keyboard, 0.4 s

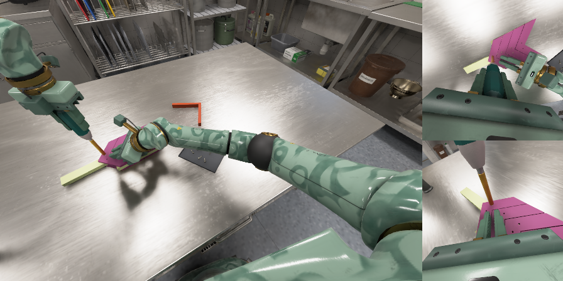R -323 455 302, -86 51 2, 3 0 100, 9. L -364 319 303, 0 100 0, 100 0 -2, 30. Base. Head -18 52. Camera 499, 0 79 62, 100 0 0

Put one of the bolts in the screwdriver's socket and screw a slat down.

L> w1 x30
